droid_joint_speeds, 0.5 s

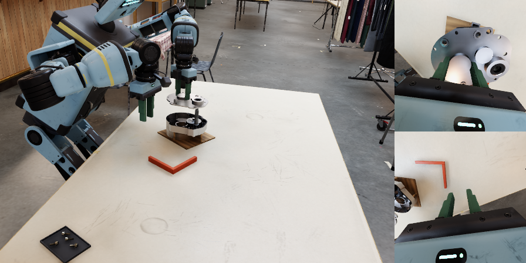R joints 138 73 -87 115 -77 105 59, 429 -380 996, 0 0 -100, -26 -97 0, 30. L joints 148 8 -109 94 -63 75 132, 466 -16 944, 0 0 -100, 81 -58 0, 48. Torso joints 348. Base. Camera 761 -1359 1446, -15 89 -44, 98 19 5

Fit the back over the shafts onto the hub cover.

[0.00, 0.00, 0.00, 0.00, 0.00, 0.00, 0.00, 0.73, -0.03, 0.00, -0.02, 0.04, -0.04, -0.06, 0.03, 0.65, 0.000, 0.000, 0.000, 0.000]
